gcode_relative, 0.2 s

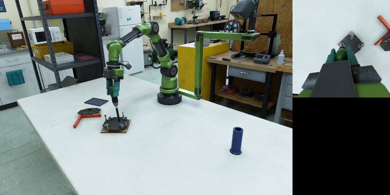R 485 99 224, 21 6 -98, 20 -98 -2, 36. Camera 946 965 590, -56 -73 -38, -77 63 -6

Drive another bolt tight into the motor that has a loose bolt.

G91 G1 X0.1 Y-1.1 Z-4.3 A0.0 B0.0 C0.0 S0.0
